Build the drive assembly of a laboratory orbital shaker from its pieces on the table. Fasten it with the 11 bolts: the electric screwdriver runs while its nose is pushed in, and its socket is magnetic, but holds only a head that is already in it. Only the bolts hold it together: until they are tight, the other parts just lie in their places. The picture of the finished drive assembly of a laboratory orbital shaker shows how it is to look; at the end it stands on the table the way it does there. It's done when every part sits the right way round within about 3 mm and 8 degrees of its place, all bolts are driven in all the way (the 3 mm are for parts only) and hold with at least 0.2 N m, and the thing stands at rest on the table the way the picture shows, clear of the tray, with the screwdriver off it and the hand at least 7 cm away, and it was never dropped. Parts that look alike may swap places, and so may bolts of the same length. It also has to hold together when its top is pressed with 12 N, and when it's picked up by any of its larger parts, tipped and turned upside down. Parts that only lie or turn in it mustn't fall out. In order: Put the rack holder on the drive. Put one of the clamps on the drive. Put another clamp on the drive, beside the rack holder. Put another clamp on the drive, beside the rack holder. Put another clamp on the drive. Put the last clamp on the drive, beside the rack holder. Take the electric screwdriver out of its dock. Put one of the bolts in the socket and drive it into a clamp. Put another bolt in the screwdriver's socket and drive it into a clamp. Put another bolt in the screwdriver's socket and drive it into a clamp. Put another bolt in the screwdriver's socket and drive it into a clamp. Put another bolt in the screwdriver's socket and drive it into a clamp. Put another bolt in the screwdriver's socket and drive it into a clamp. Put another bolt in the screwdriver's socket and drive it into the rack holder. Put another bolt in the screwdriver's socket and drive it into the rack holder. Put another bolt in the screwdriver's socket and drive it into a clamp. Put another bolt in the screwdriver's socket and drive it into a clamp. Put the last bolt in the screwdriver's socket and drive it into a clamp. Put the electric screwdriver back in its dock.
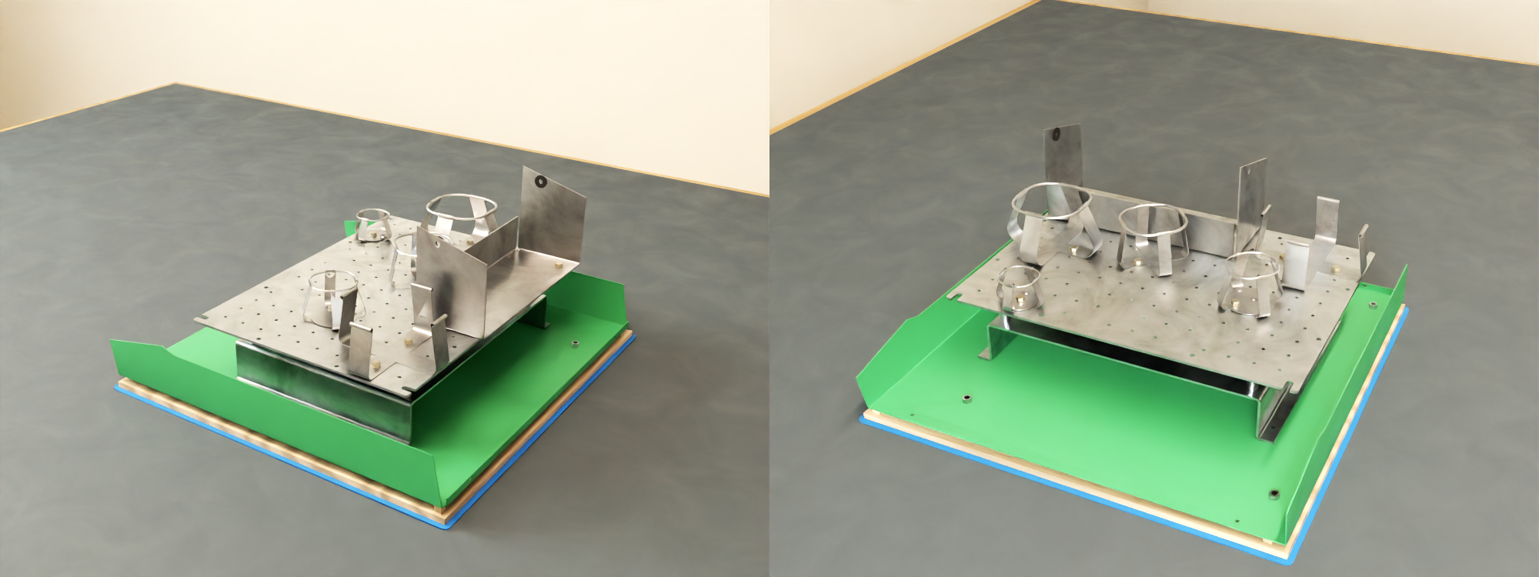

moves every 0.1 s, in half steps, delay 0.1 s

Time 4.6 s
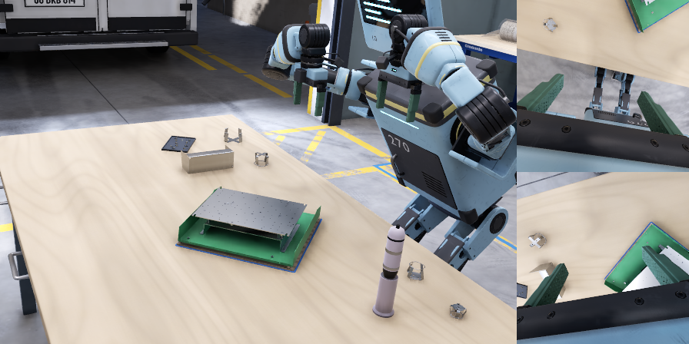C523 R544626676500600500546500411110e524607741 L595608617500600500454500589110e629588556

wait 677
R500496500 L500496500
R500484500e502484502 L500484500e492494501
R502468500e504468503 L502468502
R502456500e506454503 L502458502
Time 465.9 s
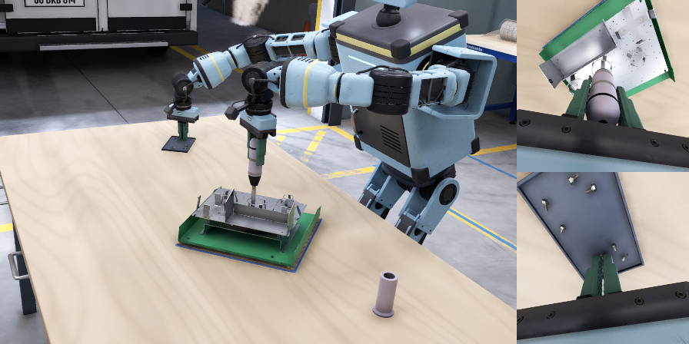C523 R441695780502600506405500530005e508606789 L507640600501600501454500589036e578583573

hold
hold
hold
hold
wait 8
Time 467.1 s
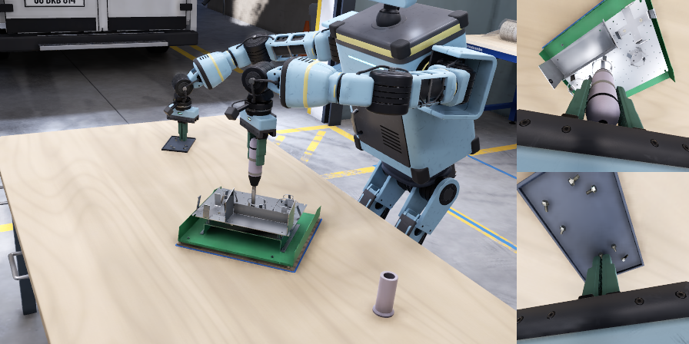C523 R440695780502600506405500530002e508606789 L507640600501600501454500589036e579583573

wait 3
L500500500
hold
L500502502
hold
L500500500
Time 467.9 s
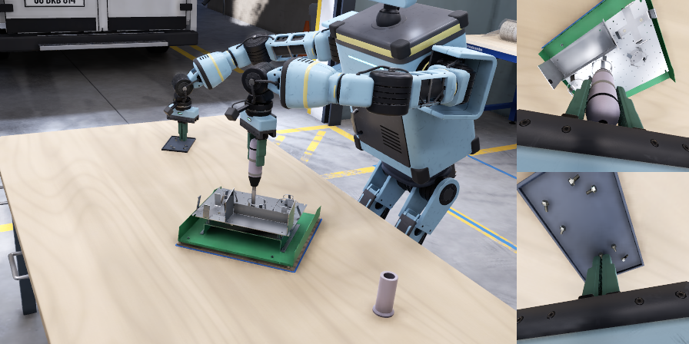C523 R440695780502600506405500530002e508606789 L507641600501600501454500589036e579583573

L500500500
hold
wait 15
R500500500 L500502500
R500492502 L500504500
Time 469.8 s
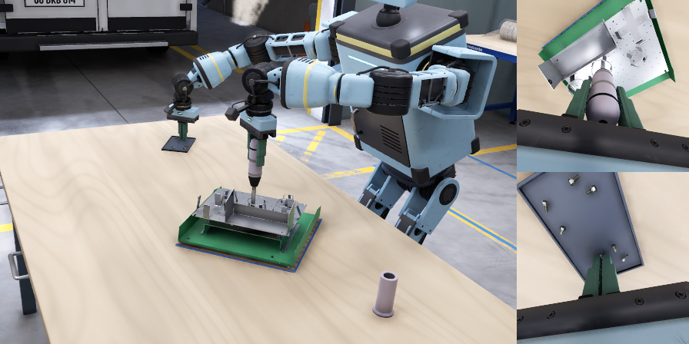C523 R440695780502600506405500530002e508606789 L507641600501600501454500589036e579583573

R504482497 L500508500
R509476491498500500500 L500512500
R515478476494498501500 L500514500
R521484457488498502500 L498514500
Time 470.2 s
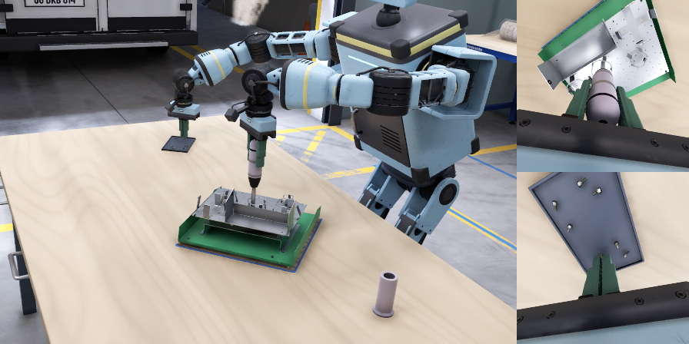C523 R442690778501600504404500529002e509603792 L507642600501600501454500589036e578583573

R526488436484498502500 L498514500
R532486421482496504500
R539482410478496505500
R542478406476496505500
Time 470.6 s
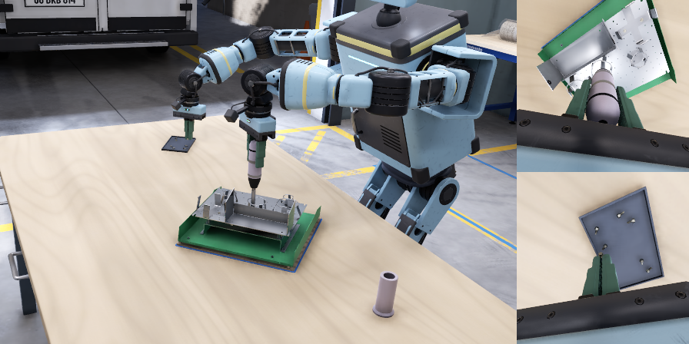C523 R449687762498600491404501527002e513600798 L507642601502600500454500589036e578584574

R543476401476496503500
R545476399476496503500e508488513
R545476399476496505500
R543476397476494505500 L500512500
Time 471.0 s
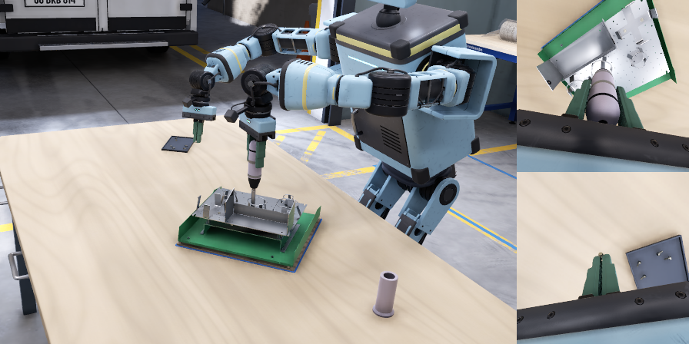C523 R459682741495597475403501524002e515599801 L507642601502600500454501589036e578584573

R541476398476494505500
R539480402476496503500
R542478404476496505500
R546474405478496505500e493498491
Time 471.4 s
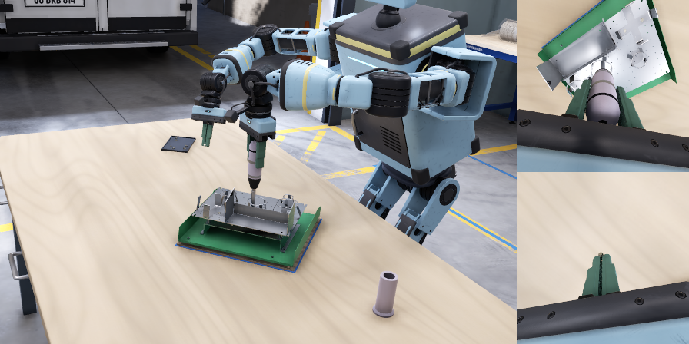C523 R468677719492590458402501520002e514600800 L507642601502600500454500589036e578584573

R548472407478496505500
R548476407476494505500
R550482405476494505500
R546480403476496505500
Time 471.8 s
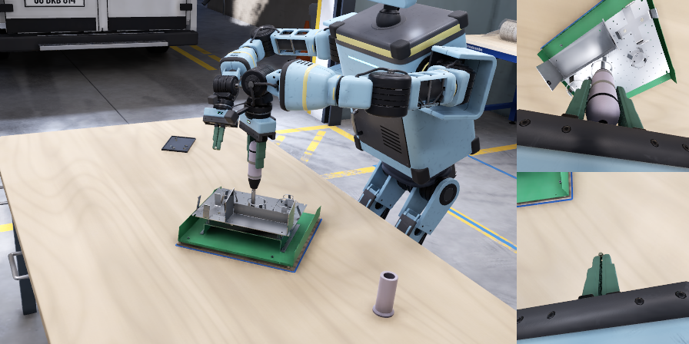C523 R479672699491582443401500516002e512601797 L507642601502600500454500589036e578584573

R544478403476496505500e477512467
R542478408478496505500
R538480418480496505500
R532482433482496502500
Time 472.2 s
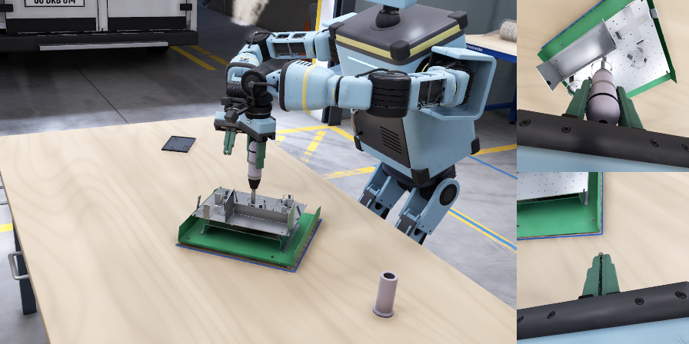C523 R488667679490572431401499514002e507604789 L507642601502600500454500589036e578584573

R524486450486498502500
R516492468492498503500
R510498483496500501500
R503500494498500500500 L500508500500502500500
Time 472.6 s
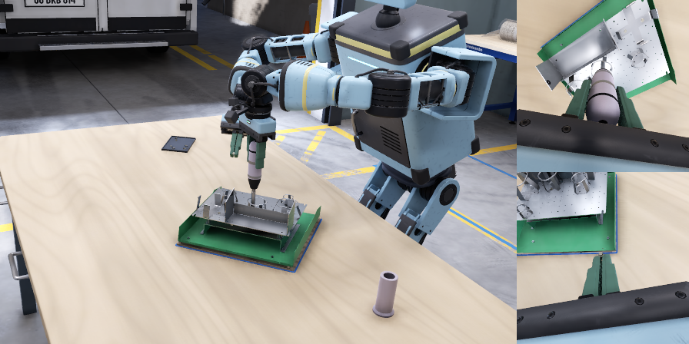C523 R492665671490566426401499512002e506608786 L507642601502600500454500589036e578584573

hold
hold
hold
hold
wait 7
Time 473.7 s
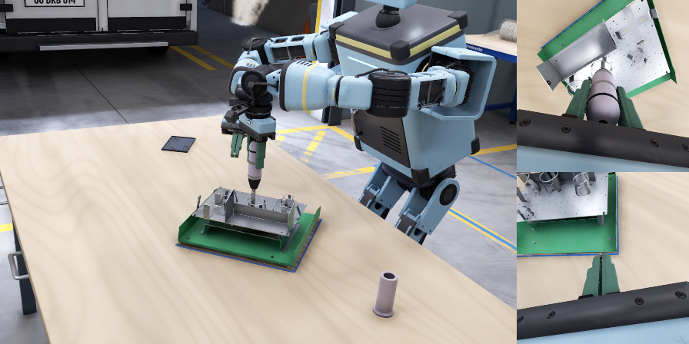C523 R492665671490566426401498512002e506608786 L507642601502600500454500589036e578584573

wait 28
L500506500
L500500500
L500494500
L500490500
L502486502500500498500
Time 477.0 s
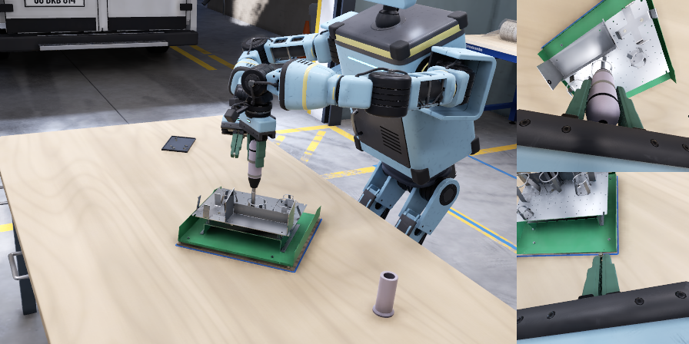C523 R492665671490566426401498512002e506608786 L507642600502600500454500589036e578584573

L507484505
L515490508
L521496509
L524496511e517490488
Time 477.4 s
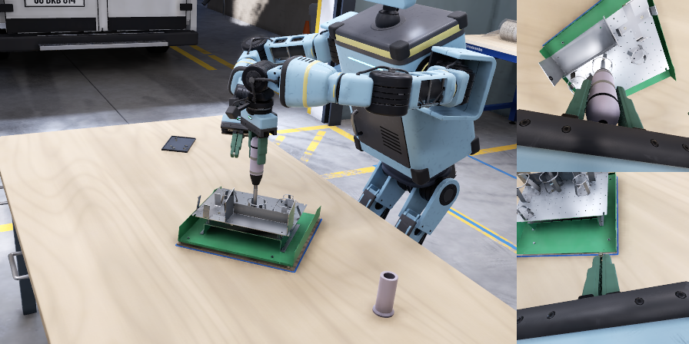C523 R492665671490566426401498512002e506608786 L509640602502600500454501589036e580583572

L519496508
L513498504
L506500503
hold
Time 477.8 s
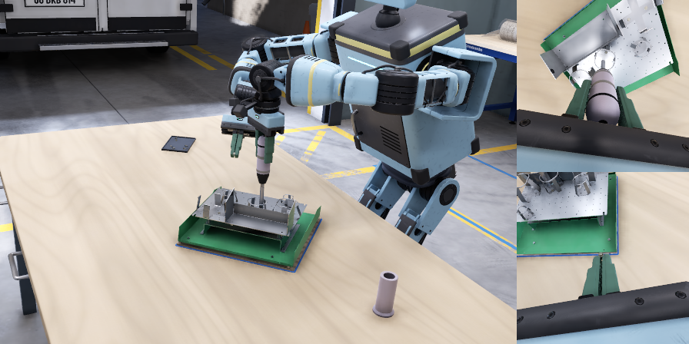C523 R492665671490566426401498512002e506608786 L513639603502600500454501589036e581582571

hold
L500498500500500502500
hold
hold
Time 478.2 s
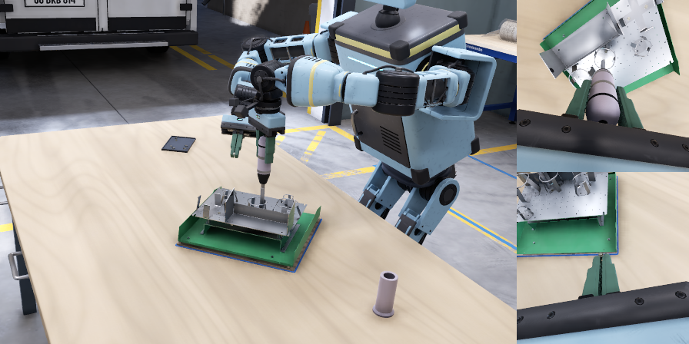C523 R492665671490566426401498512002e506608786 L513640603502600500454500589036e582582570

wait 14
L498500500
L498504502
L498504502
L498502502
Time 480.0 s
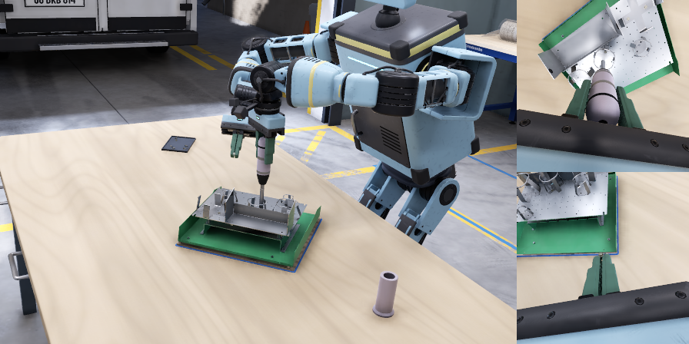C523 R492665671490566426401498512002e506608786 L512641603502600500454500589036e581582571

L500502500
hold
hold
L500500500
hold
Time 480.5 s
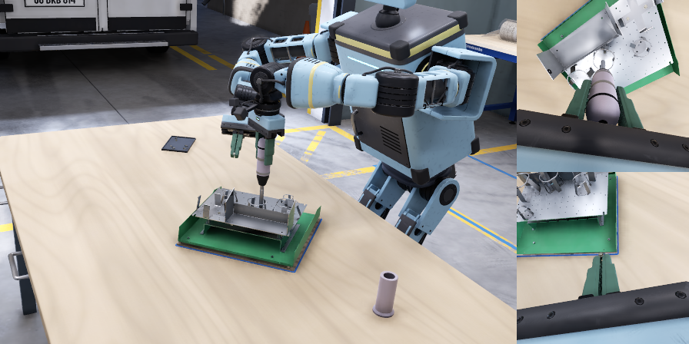C523 R492665671490566426401498512002e506608786 L512641603502600500454500589036e581583571

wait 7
L500496500
L500494500
hold
L500496500
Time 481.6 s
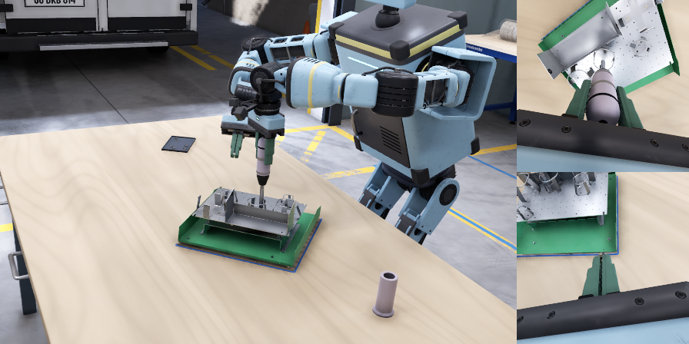C523 R492665671490566426401498512002e506608786 L512641603502600500454500589036e581583571

L500500500
L500502500
L500502500
L500502500
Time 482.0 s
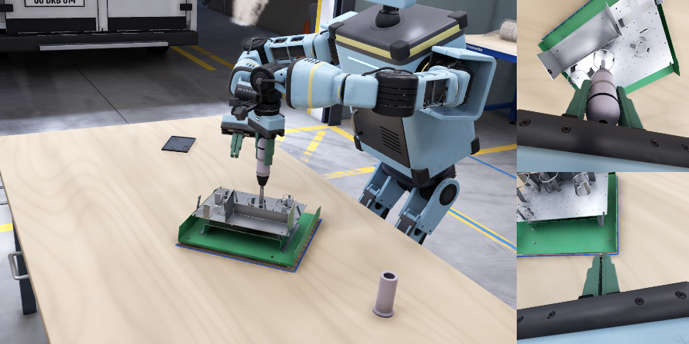C523 R492665671490566426401498512002e506608786 L512641603502600500454501589036e581583571

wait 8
L500502500
L498506500
L498508500
L498510500
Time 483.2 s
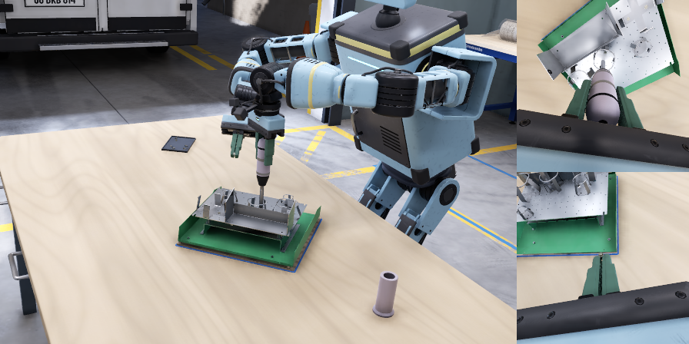C523 R492665671490566426401498512002e506608786 L512641603502600500454501589036e581583571

L500512498
L500514498
hold
L500508500500502500500
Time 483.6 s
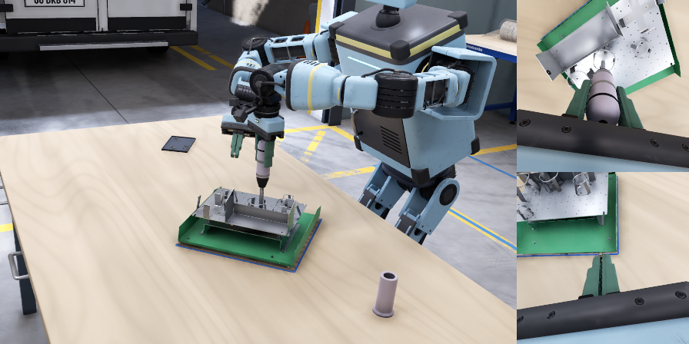C523 R492665671490566426401498512002e506608786 L512642603502600501453500588036e581584571

hold
hold
hold
hold
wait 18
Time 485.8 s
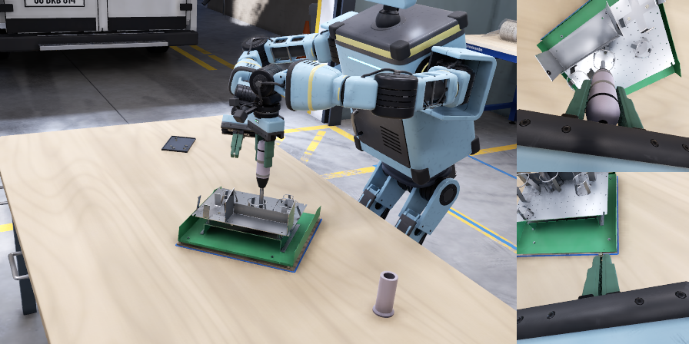C523 R492665671490566426401498512002e506608786 L512642603502600500454500589036e581584571

hold
hold
hold
hold
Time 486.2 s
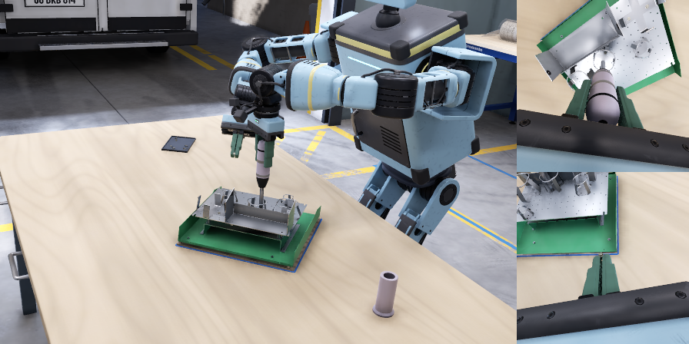C523 R492665671490566426401498512002e506608786 L512642603502600500454500589036e581584571

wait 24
L500502500
L500496500
L500486500
L500476498
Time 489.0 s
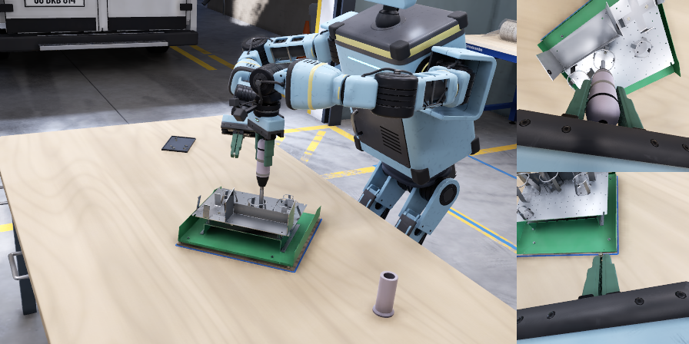C523 R492665671490566426401498512002e506608786 L512641603502600500454500589036e581583571

L498456502
L499446508502500500500
L495450521504500499500e491472511
L488458532506500499500
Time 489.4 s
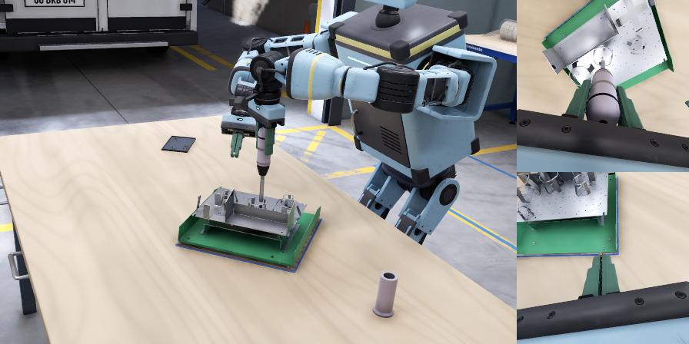C523 R492665671490566426401498512002e506608786 L512632605502600502454499589036e581579572

R500500500 L478470549510502499500
L468480563514502500500
L460490578518502498500
L453490587520500497500e451506555
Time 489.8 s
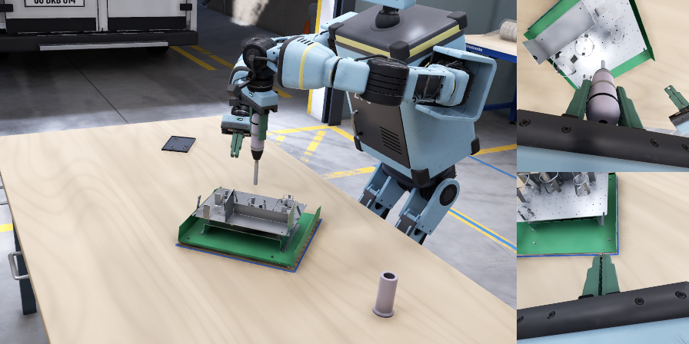C523 R492665671490566426401498512002e506608786 L505627618503599512455491589036e573579579

L450490593520502499500
L450486593520502499500
L455486589520502499500
L459486584518502500500
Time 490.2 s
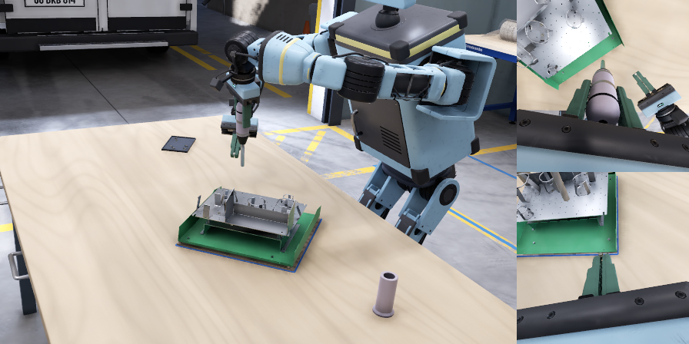C523 R492665671490566426401498512002e506608786 L495625638505596527456478587036e563581593

L467490573516500500500e469502559
L474492560514500498500
L481498543510500499500
L492508531506500499500
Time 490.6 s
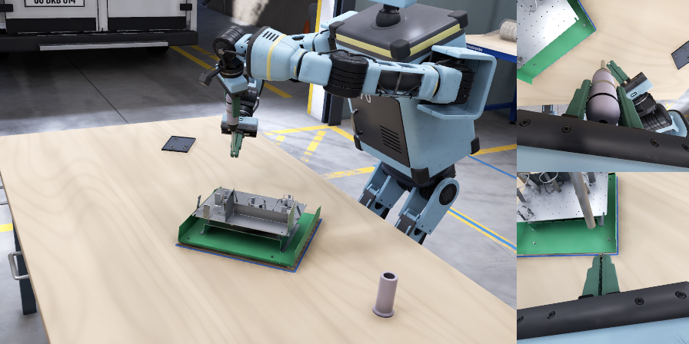C523 R492665671490566426401498512002e506608785 L489624651507593536456470585036e557582605

L496510519
L500510512
L501508506
hold
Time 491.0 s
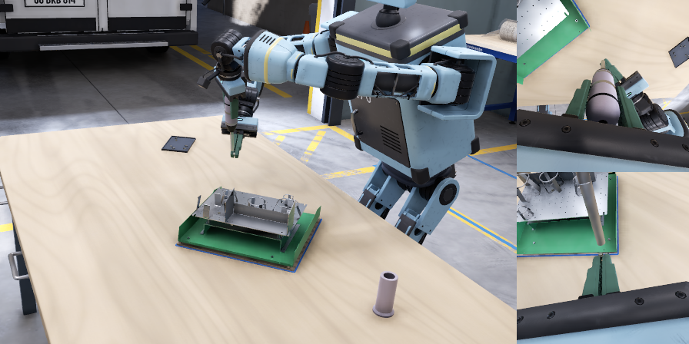C523 R492665671490566426401498512002e506608785 L489626655506593537456469584036e557583606

hold
hold
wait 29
L502502502
L504504503
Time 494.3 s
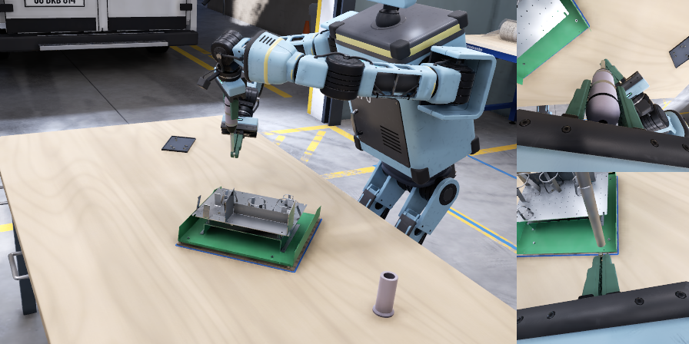C523 R492665671490566426401498512002e506608785 L489626655506593537456469584036e557584606

L505506505
R500498500 L507504505
L507504505
L503502504
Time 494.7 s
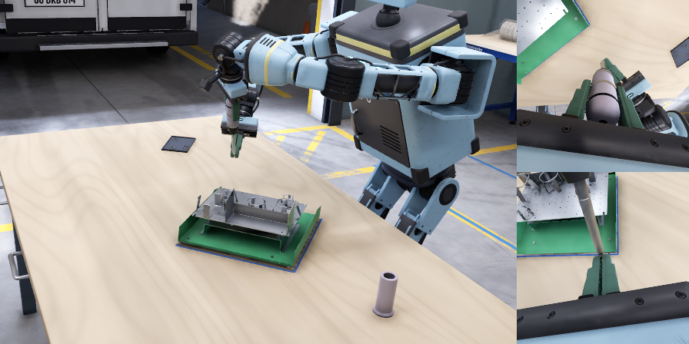C523 R492665671490566426401498512002e506608785 L490628656506593537456469584036e557585605

L500502502
L498502502
L500502502
L500502502
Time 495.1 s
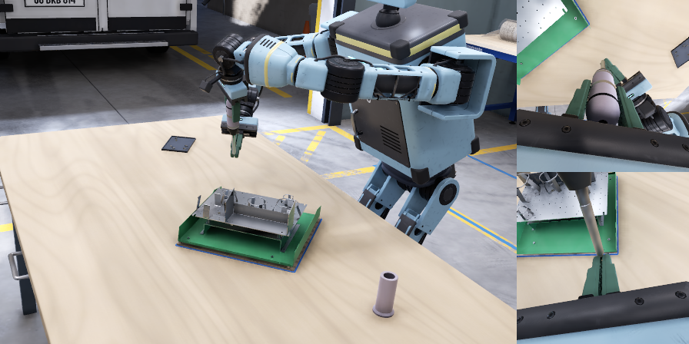C523 R492665671490566426401498512002e506608786 L490629656506593537456469584036e557585605

hold
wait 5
L500504502
L500508502
L501510504
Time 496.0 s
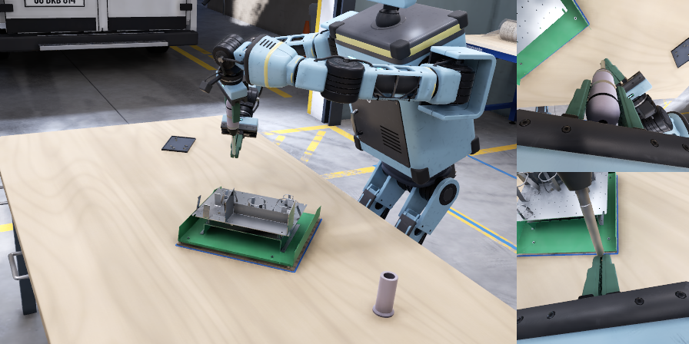C523 R492666671490567426401498512002e506608785 L490629656506593537456469584036e557585605

L503510504
L501508506
hold
hold
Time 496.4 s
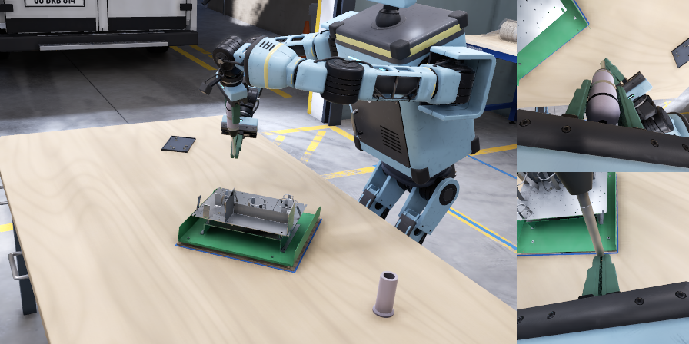C523 R492666671490567426401498513001e506608785 L490630657506593537456470584036e557586606

hold
L500502502
L502498500
L502496500
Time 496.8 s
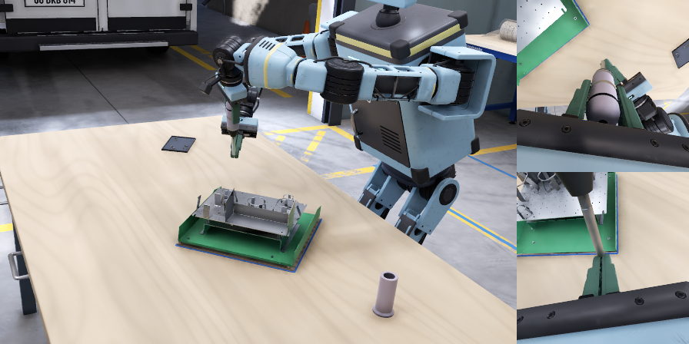C523 R492666671490567426401498513001e506608785 L490630657506593537456470584036e557586605

L502496498
hold
L500498500
hold
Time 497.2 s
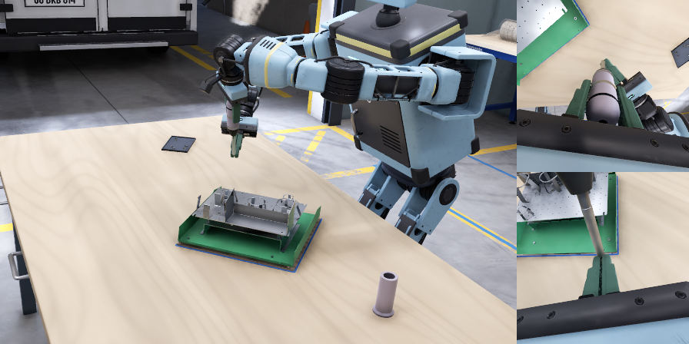C523 R492665671490566426401498512002e506608785 L490629656506593537456469584036e557585605

hold
hold
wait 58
R500500500500500500514
R500500500500500500510
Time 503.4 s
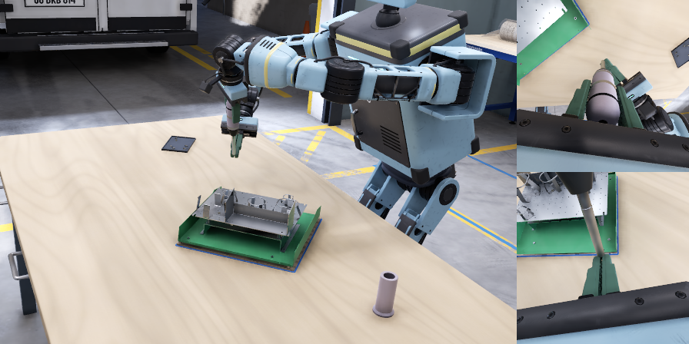C523 R492665671490566426401498512002e506608785 L490629656506593537456469584036e557586605

hold
hold
hold
hold
hold
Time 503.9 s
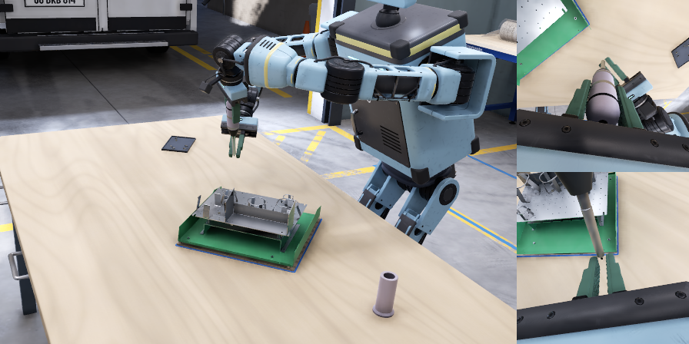C523 R492665671490566426401498512012e506608785 L490629656506593537456469584036e557586605

R501496506 L500490498
R502490514500500500497 L501482494
R499482522500498502506 L506476485
R496482531503496504500 L515478476498500500500e513482474
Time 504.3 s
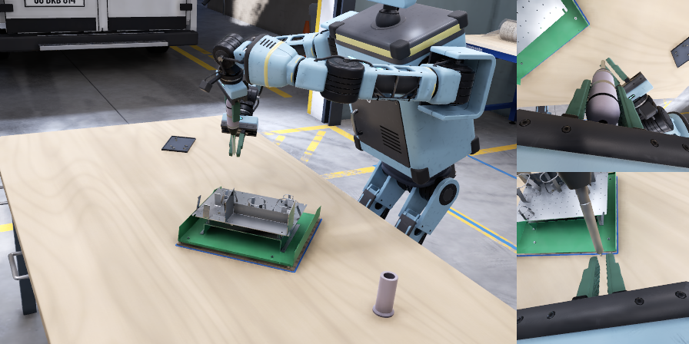C523 R492664673490566426401498512007e507606788 L490627655506593537456469584036e557584604

R489490538507494507500 L525482460492500501500
R478502545512488513500 L535488445488500502500
R467512559517482520500 L545492427488498502500
R459516570520478526500e516474530 L553494414486498500500e547482425
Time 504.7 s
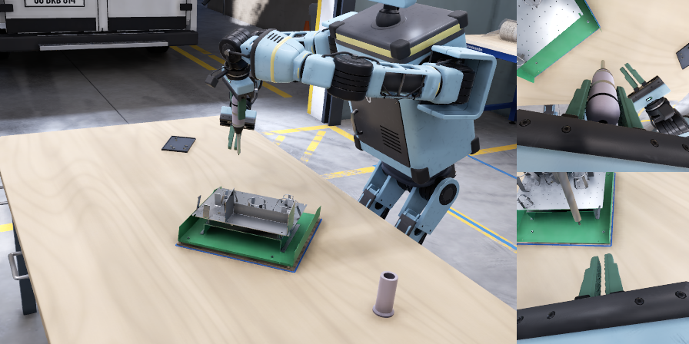C523 R488663682490570429401490505008e510601794 L496624646505595531456474586036e563581593

R454518581522474529500 L557494410484498500500
R449520587524472531500 L557492414482500500500
R448524592526470529500 L558492418484500500500
R445524590526470529500 L556492420484498500500e555482446
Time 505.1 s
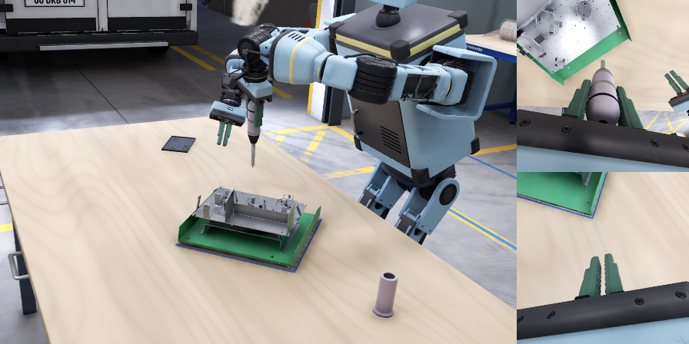C523 R478667700486579440406470482008e515598801 L508623627504598519455485588036e575578578

R445520588528468527500 L552496417484498502500
R447518588527466525500 L550502419484500502500
R447518590527466525500 L547514425486500500500
R450518593527466525500 L542524438488498500500
